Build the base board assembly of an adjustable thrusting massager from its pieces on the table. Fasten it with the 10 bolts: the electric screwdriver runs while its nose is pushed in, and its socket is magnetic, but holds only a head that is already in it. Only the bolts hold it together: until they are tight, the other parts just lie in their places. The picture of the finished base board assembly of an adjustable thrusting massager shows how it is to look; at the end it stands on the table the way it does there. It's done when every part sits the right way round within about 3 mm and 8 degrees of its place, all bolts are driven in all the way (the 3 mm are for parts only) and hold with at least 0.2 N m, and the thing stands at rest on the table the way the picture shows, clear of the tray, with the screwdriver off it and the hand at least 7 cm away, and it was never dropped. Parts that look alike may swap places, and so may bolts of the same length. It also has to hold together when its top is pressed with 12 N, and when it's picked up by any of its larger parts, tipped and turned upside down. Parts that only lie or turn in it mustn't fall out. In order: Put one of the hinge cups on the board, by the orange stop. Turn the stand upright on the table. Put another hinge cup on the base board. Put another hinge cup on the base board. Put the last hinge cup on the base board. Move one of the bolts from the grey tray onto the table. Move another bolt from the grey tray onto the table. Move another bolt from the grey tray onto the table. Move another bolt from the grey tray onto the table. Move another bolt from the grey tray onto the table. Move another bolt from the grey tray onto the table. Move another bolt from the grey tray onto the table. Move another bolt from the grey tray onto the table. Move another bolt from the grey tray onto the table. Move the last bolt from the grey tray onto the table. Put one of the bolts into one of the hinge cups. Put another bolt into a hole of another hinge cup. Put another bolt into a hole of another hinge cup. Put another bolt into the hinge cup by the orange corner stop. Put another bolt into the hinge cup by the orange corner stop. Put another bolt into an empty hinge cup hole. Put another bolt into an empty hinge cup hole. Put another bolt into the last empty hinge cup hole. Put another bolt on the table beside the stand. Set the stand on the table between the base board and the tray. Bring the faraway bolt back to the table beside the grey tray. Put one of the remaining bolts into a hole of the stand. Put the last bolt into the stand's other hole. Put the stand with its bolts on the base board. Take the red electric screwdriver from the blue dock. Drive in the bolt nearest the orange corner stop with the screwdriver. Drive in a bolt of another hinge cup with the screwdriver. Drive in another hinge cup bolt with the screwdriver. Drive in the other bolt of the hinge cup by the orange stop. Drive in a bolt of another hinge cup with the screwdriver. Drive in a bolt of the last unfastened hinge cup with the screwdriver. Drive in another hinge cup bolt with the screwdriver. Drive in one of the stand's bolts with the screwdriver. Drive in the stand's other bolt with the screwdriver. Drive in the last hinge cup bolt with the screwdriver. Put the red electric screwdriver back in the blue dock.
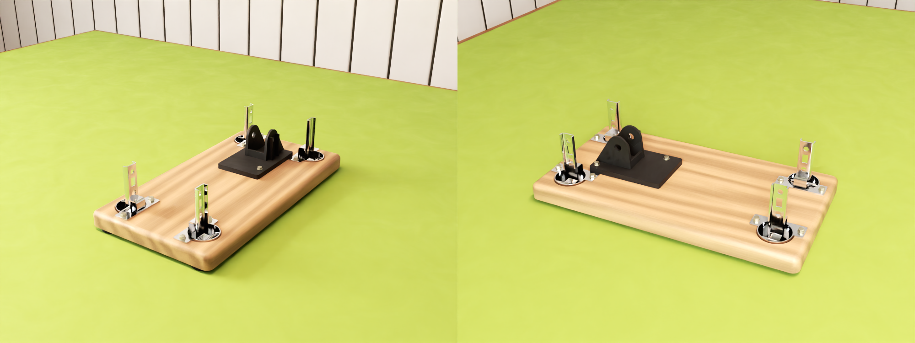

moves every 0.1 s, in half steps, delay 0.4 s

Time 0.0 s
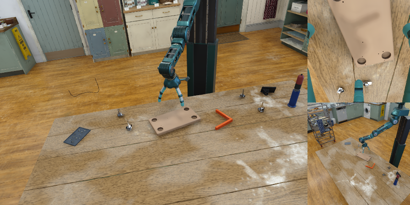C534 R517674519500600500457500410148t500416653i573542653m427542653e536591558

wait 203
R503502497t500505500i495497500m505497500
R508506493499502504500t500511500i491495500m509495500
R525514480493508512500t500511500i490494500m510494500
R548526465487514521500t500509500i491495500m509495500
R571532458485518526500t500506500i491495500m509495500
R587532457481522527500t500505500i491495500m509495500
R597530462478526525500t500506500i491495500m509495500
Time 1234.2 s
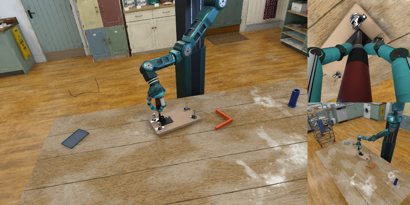C534 R495675498501600497443503582023t500479652i516509651m482510651e537611552

hold
R502512499
hold
hold
R502514501
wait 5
R502512501
hold
R502514499
hold
hold
hold
hold
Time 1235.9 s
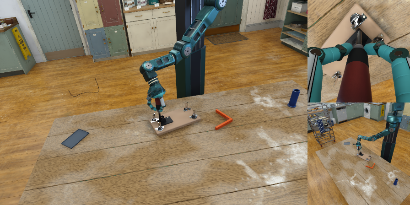C534 R495675498501600497443503582023t500479652i516509651m482510651e537611552

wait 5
R502512499499502498500
R501514498
R501514498499500498500
R501512498
hold
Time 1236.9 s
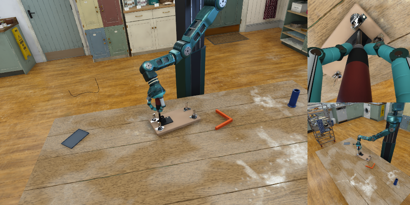C534 R495675498501600498443503582023t500479652i516509651m482510651e537611552

hold
hold
R502514499
R502512499
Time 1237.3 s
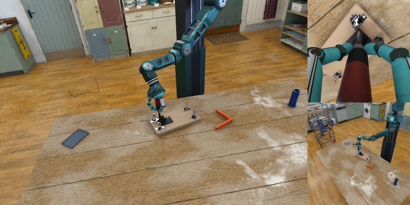C534 R494675498502600498443503582023t500480652i516509651m482510651e537610551

R502512501
hold
R502512501
hold
R502514501
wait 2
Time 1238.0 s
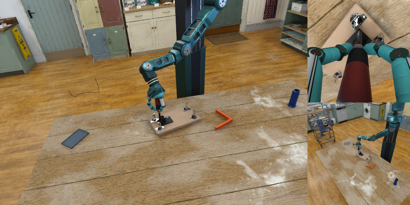C534 R494675498502600498443503582023t500479652i516509651m482510651e537610551

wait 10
R502510501
R502500501
R502486501
R504468501i475486483
R502452499
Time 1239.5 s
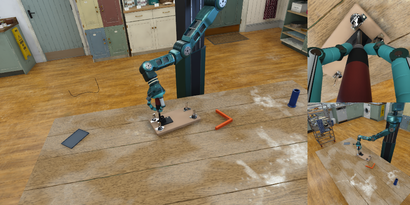C534 R495675498502600498443503582023t500479652i516509651m482510651e537610552

R500452500
R501468504
R501490504
R501504504
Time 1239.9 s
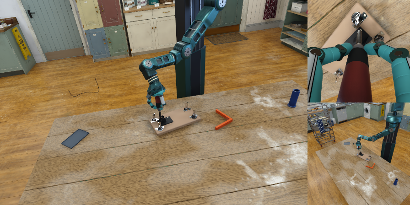C534 R495671498502600498443503582023t500479652i516509651m482510651e538612552

hold
hold
hold
Rt500522488
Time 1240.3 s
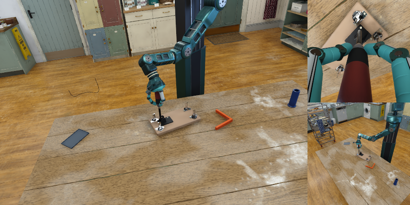C534 R495666499502600497443503582023t500479652i516509651m482510651e538612553

hold
hold
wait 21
Rm526484483
Rm526484483
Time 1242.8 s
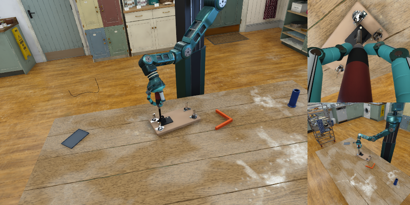C534 R495666499502600497443503582023t500479652i516509651m482510652e538612553

hold
R500504500m527484482
R498514499t500521489
R495522497
R495524497
R498522499
R501514502
R501508502
R501504504
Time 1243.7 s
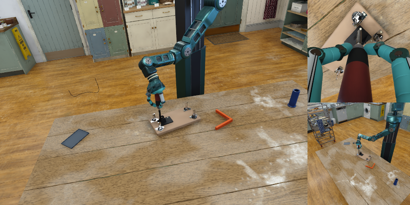C534 R495669498502600498443503582023t500479652i516509651m482510652e537612552

R501502502
R502502501
R502502499
hold
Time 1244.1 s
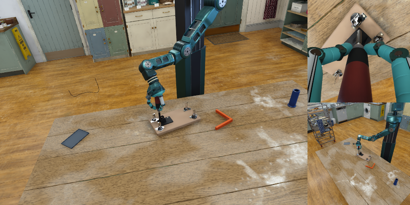C534 R494673498502600497443503582023t500479652i516509651m482510652e537611552

R502500499
R501500498
hold
R502502499
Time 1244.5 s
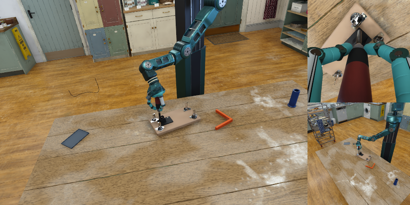C534 R495674498502600497443503582023t500479652i516509651m482510651e537612552

hold
hold
hold
hold
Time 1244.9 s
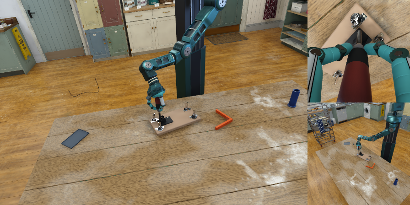C534 R495674498502600498443503582023t500479652i516509651m482510651e537611552

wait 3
R502506499
R502508499
R502510499
hold
R500508500
R500510500
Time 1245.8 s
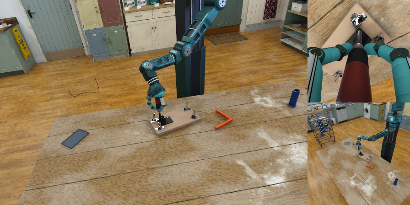C534 R495674498502600497443503582023t500479652i516509651m482510651e537611552

hold
R502510499
R502512499
hold
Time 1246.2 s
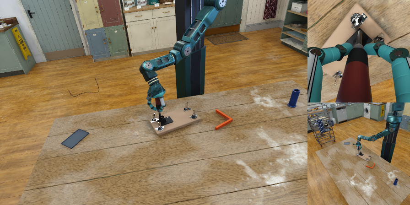C534 R495675498502600497444503582023t500479652i516509651m482510651e537611552

hold
R502512501
hold
hold
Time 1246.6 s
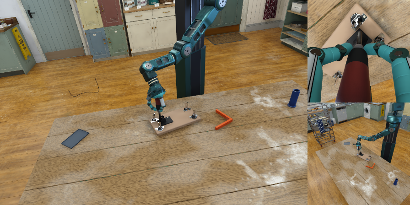C534 R495675498502600498444503582023t500479652i516509650m482510651e537611552

Ri476486484
R502514499
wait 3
R502512501
hold
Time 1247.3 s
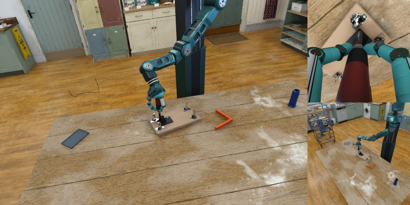C534 R495675498502600497444503582023t500479652i516509650m482510651e537611552

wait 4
R502514499
hold
hold
hold
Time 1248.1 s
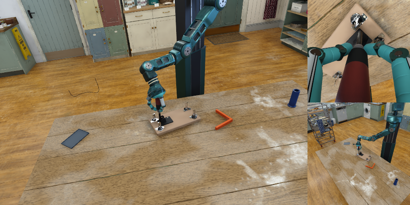C534 R495675498502600497443503582023t500479652i516509650m482510651e537611552

R501512502
hold
hold
R502514501
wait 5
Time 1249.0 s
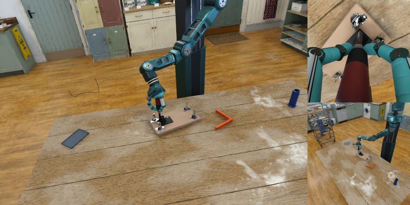C534 R495675498502600497443503582023t500479652i516509650m482510651e537611552

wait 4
R502514499
Rt500522488
R501512498
hold
R503514497
hold
R503512497
hold
R502512499
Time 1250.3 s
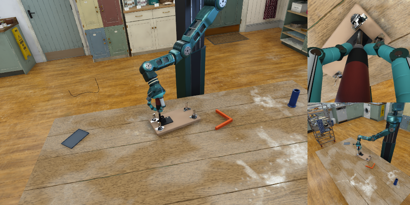C534 R495675498502600498444503582023t500479652i516509650m482510651e537610551

hold
Rm527484482
R501514502m527484482
Rm527484482
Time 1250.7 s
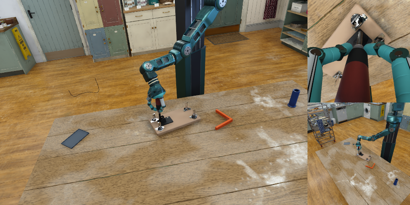C534 R495675498502600498444503583023t500479652i516509650m482510651e537610551

R501512502m527484482
Rm527484482
R502514501m527484482
Rm527484482
Rm527484482
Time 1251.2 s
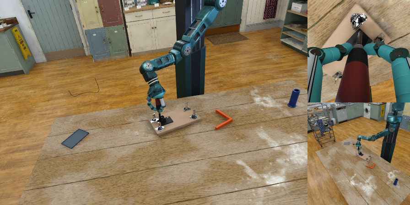C534 R495675498502600498443503582023t500479652i516509650m482510651e537610551

Rm527484482
Rm527484482
Rm527484482
Ri476486485m527484482
Rm527484482
Rm527484482
Rm527484482
Rm527484482
Rm527484482
Rm527484482
R501506502m527484482
R501496502m527484482
R500480500m527484482
R500462500m527484482
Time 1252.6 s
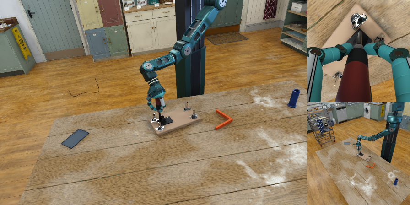C534 R495675498502600497443503582023t500479652i516509650m482510651e537611552

R498450501m527484482
R499454502m527484482
R499476504m527484482
R499498504m527484482
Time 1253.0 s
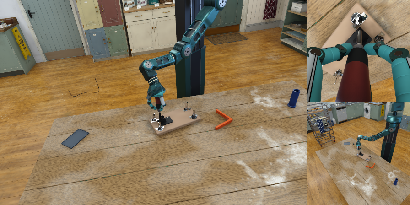C534 R495672498502600498443503582023t500479652i516509651m482510651e537612552

Rm527484482
R500502500m527484482
R500498500500498500500m527484482
R501498502m527484482
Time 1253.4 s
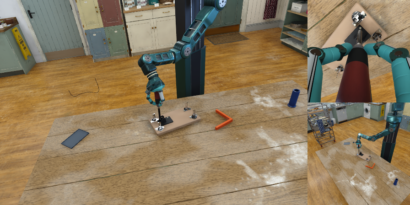C534 R495665499502600497443503582023t500479652i516509651m482510651e537612552

Rm527484482
Rm527484482
Rm527484482
Rm527484482
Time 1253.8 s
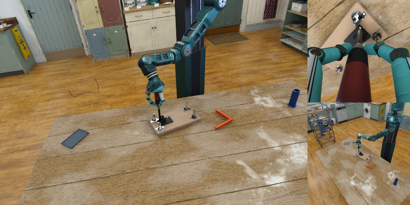C534 R495666499502600497443503582023t500479652i516509651m482510652e537612553

Rm527484482
Rm527484482
Rm527484482
Rm527484482
Rm527484482
Rm527484482
Rm527484482
Rm527484482
Rm527483482
Rm527483482
Rm527483482
Rm527483482
Rm527483482
Rm527483482
Rm527483482
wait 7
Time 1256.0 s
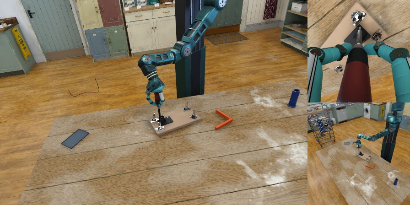C534 R495666499502600498443503582023t500479652i516509651m482510652e537612553

R500500500i475486483
R499510498
R499520498
R498524499
R497524497
R500516500
R501508502
R501504504
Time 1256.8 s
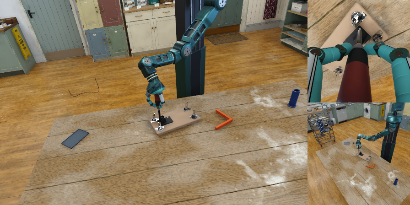C534 R494670498503600498443503582023t500479652i516509651m482510652e537611552

R501504502
R501504502
R502502499
Rt500521489
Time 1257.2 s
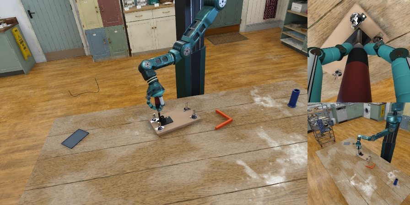C534 R494673498502600498443503582023t500479652i516509651m482510652e537610552

R504502501
R504502501
R504502499
hold
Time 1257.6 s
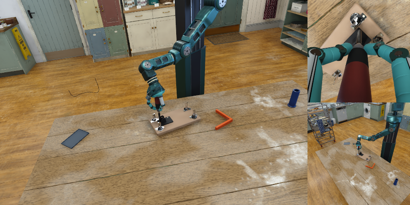C534 R494674498502600497443504582023t500479652i516509651m482510652e537611552

R502500499
hold
hold
hold
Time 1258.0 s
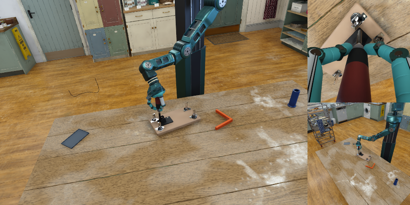C534 R495674498502600498443503582023t500479652i516509651m482510652e537611552

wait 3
R500504500
R502508499
R502510499m527484482
hold
R500508500
R501510502
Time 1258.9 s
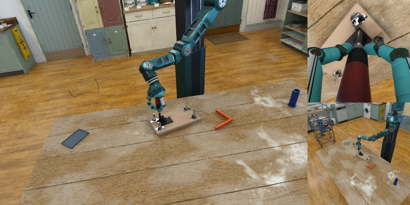C534 R495674498502600498443503582023t500479652i516509650m482510652e537611552

R501510502
R502510501i476486484
R502512499
hold
hold
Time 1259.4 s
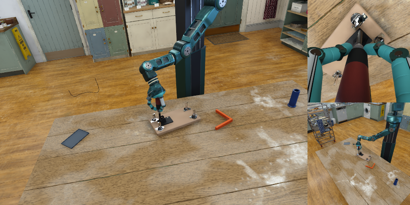C534 R495675498502600497443503582023t500479652i516509650m482510651e537611552

R501512502
hold
hold
hold
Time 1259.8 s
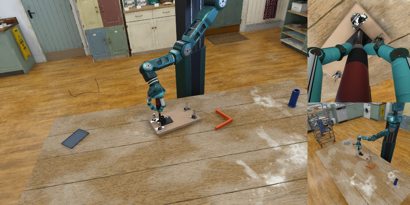C534 R495675498502600497443503582023t500479652i516509650m482510651e537611552

R502514501
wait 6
R501512502
hold
R502514501
hold
hold
hold
hold
hold
R501512502
hold
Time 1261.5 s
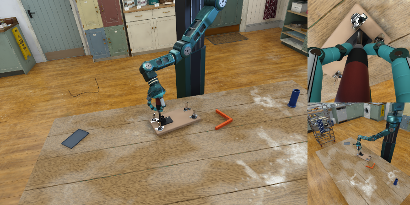C534 R495675498502600497443503582023t500479652i516509650m482510651e537611552

R501514502
hold
hold
R502512501t500522488
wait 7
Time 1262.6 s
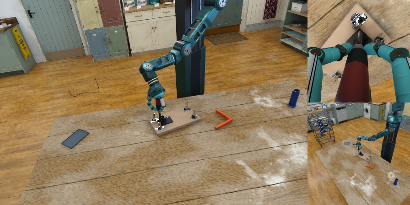C534 R495675498502600497443503582023t500479652i516509650m482510651e537611552

R502514499499502498500
hold
R502512499
hold
R503512497
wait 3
